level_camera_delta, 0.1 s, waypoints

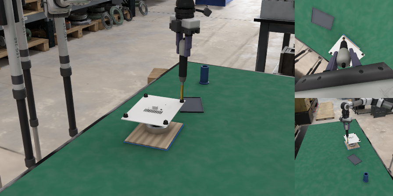R 122 380 1264, -1 100 -1, 54 0 -84, 34. Base. Camera 670, 0 40 92, 100 1 0

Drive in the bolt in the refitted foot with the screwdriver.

R500504500502500499490 B500501500
